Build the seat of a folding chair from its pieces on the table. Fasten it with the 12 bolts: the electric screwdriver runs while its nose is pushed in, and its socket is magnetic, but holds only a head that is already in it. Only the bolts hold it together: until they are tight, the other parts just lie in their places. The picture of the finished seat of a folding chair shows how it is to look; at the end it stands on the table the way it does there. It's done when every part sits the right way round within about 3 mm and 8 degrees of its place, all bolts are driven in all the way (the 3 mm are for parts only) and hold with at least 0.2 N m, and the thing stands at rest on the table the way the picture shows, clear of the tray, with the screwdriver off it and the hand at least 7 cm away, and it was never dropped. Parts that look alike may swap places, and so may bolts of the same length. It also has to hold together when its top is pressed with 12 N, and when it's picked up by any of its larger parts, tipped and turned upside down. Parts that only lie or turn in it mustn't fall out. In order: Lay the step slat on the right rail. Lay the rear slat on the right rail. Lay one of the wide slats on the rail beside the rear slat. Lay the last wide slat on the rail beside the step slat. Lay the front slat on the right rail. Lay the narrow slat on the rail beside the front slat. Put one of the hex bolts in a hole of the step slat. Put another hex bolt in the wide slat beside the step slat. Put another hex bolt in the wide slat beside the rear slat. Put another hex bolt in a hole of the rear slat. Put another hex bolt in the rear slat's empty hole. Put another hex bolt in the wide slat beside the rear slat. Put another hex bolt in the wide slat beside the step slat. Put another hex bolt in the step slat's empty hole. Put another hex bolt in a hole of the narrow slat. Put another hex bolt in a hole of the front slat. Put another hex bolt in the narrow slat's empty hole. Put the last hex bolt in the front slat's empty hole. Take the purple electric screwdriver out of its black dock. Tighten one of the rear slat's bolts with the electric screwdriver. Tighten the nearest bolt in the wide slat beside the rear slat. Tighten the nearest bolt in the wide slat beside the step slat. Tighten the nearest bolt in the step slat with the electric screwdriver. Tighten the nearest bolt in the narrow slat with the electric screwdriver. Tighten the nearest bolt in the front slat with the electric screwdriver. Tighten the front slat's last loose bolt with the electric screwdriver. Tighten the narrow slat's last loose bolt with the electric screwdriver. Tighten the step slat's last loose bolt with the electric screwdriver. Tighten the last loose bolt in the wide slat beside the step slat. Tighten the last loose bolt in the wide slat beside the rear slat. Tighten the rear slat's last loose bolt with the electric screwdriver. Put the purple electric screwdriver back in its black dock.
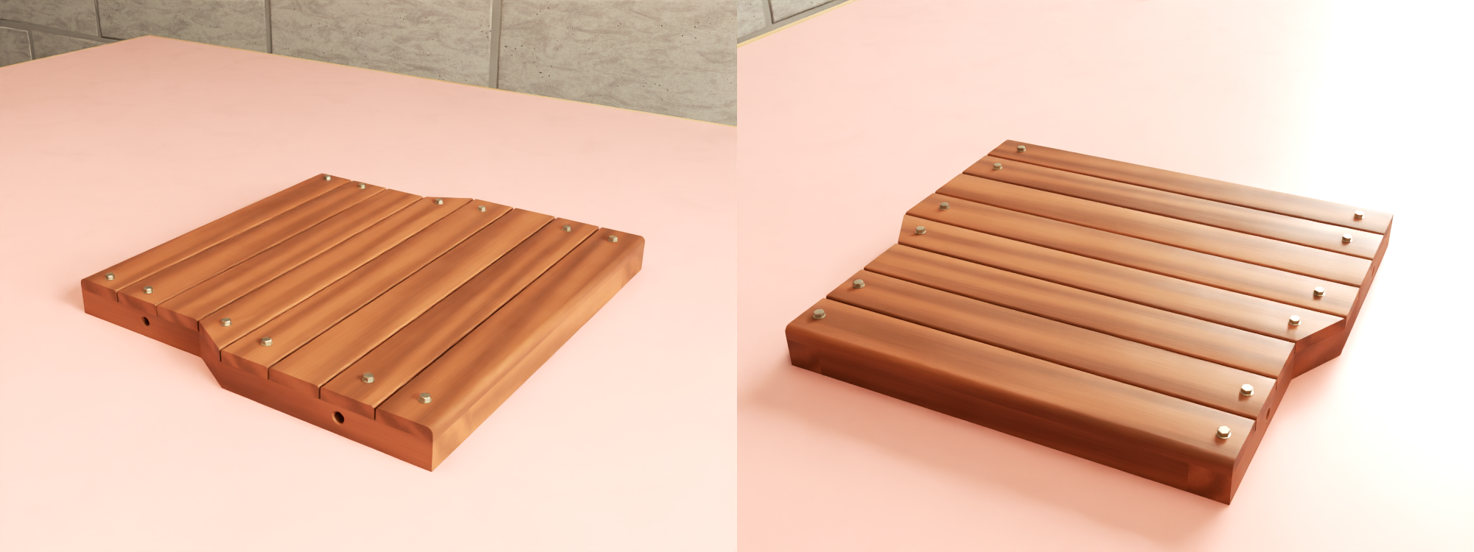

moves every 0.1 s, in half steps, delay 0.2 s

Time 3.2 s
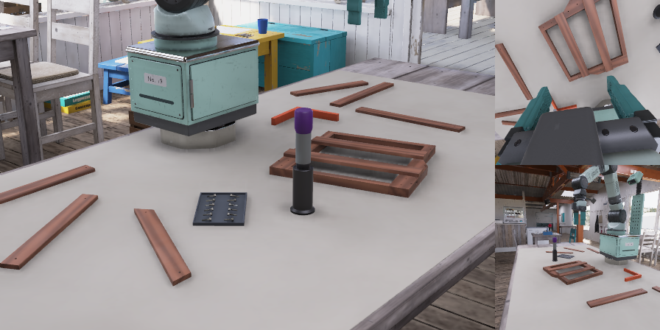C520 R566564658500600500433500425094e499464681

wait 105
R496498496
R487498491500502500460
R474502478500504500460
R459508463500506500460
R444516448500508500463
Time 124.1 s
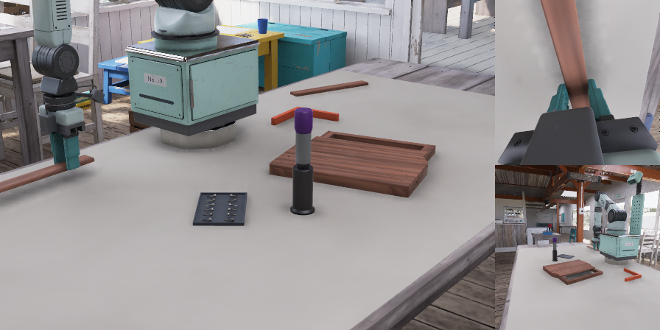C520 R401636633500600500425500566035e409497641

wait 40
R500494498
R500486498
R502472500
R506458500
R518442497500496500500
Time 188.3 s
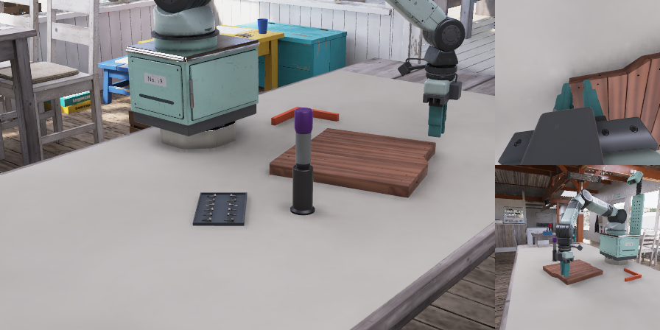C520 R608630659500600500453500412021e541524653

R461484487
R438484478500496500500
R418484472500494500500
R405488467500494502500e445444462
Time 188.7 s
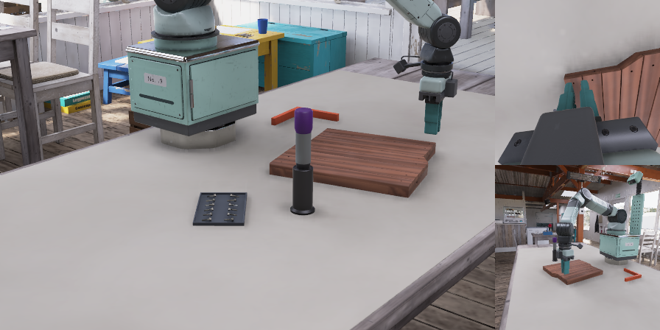C520 R604628657500600500454500411013e539520651

R397490463500494502500
R397490467500494500500
R397488467500494500500
R398488471500494502500
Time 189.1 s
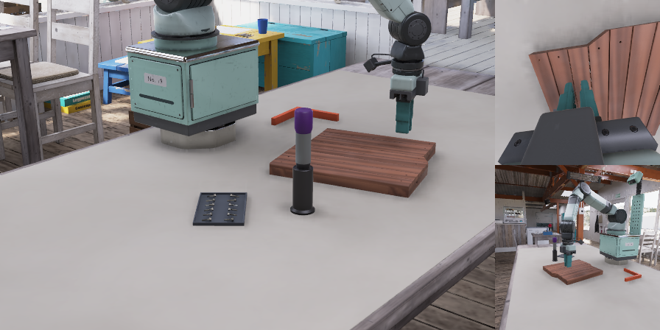C520 R584625650500600500458500409013e528508643

R396490476500492502500e442458480
R392490476500492500500
R396490476500492500500
R394492472500490502500
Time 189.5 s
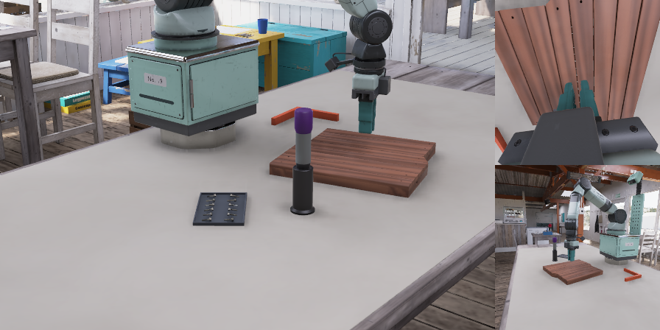C520 R562623644500600500462500407013e516497639

R395494468500490502500
R395494464500490502500
R397494461500488500500
R402496453500486500500e424486473
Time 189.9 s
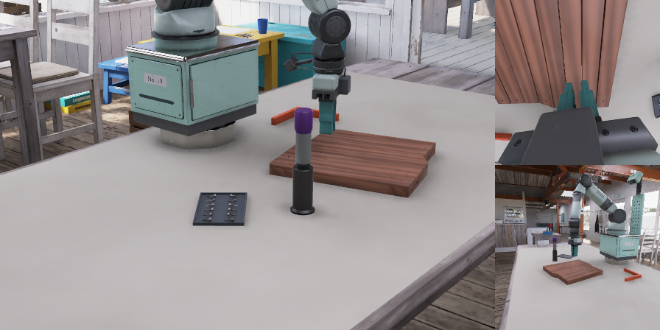C520 R540621638500600500469500405013e504489637

R406496443500486500500
R415500432500488502500
R426502425500488502500
R434506417500486500500
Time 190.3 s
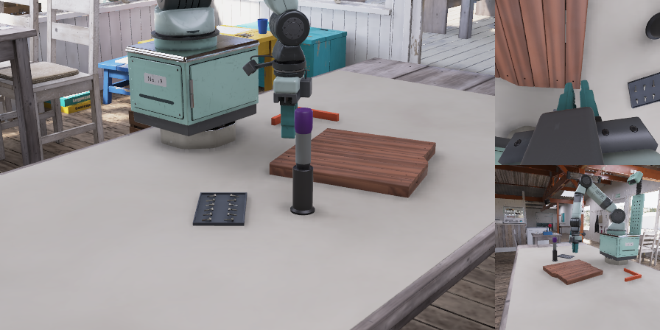C520 R519620628501600500478500402013e488486632

R439510410500486500500
R445512408500490500500
R449510405500490500500
R455510407498490500500e432542473
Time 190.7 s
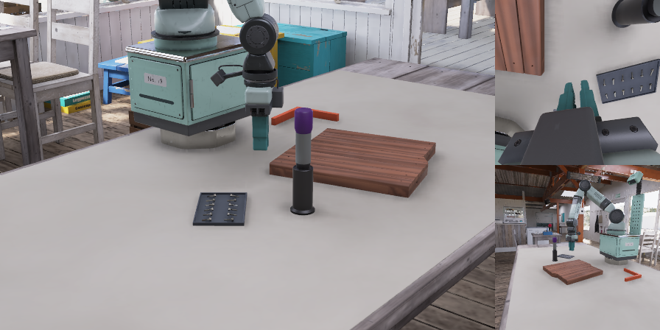C520 R506621613500600500486500401013e470490624

R462510417498492500500
R469508432
R479504455500496500500
R488502477
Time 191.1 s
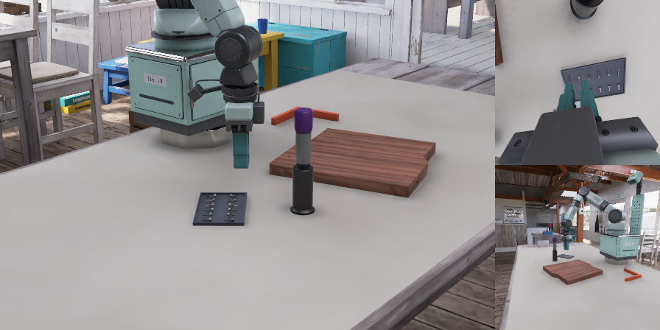C520 R496623593500600500493500400013e455498618

R495502490
hold
R500500500
hold
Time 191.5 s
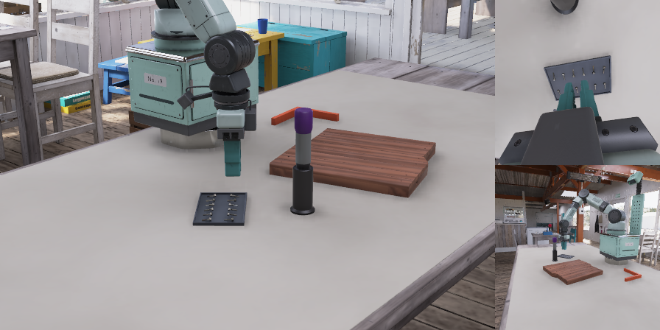C520 R492624585501600500496500400013e452502616

hold
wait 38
R500500496
R499502492500500498500
R499510484499500488500
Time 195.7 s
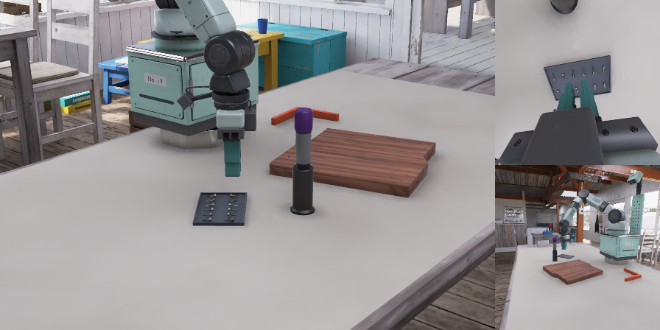C520 R492624585500600500496500400013e452502616

R498518478498502478500
R500528472497502462500
R506536469496502450500
R504536474496504450500
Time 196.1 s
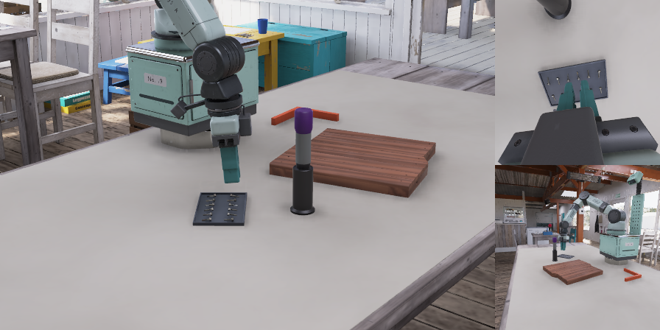C520 R492627581512599499495500400013e446505615

R503532482497504458500
R501526490496502472500
R502518494497500486500
R502510498
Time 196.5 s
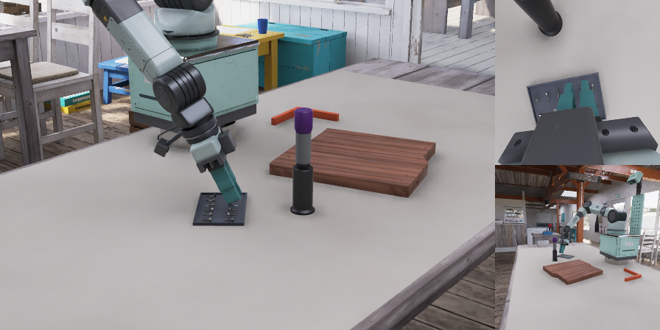C520 R492634576543590497493500400013e423524616

hold
hold
hold
hold
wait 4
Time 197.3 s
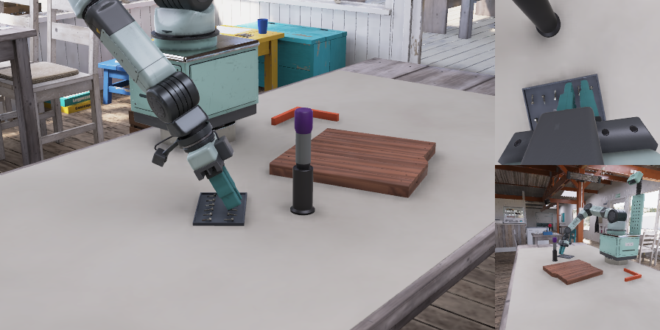C520 R493636576546589496493499400013e419529617

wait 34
R500500500500500496500
R498504502499500488500
R498506502501500480500
R498506500498500476500
R498506498498500476500
R500504498498500476500
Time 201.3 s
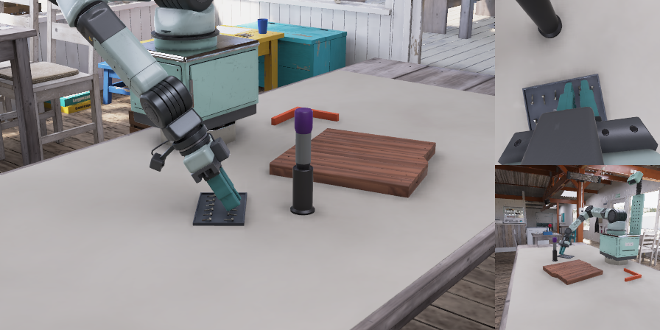C520 R492637576553585496493500400013e413535619

R500504500498500476500
R498506500498502474500
R496506500498500476500
R496506500498500476500
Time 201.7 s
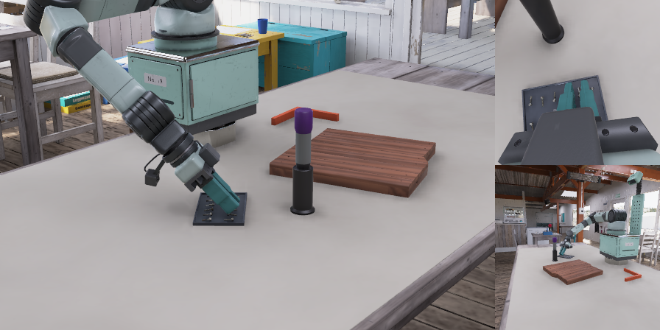C520 R492638576565576496493500400013e403551626

R498504500498500478500
hold
R498502500
R500502500
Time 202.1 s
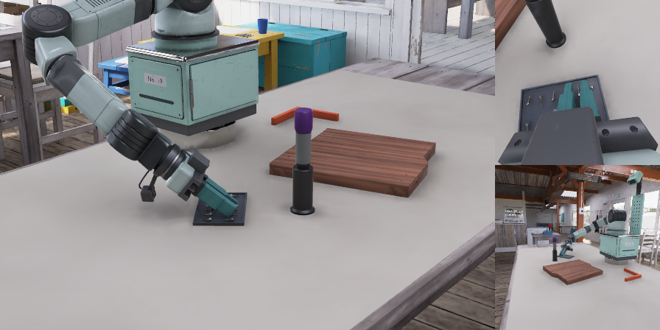C520 R492639576579561495493500400013e397567634

hold
R500502500
R500504500
hold
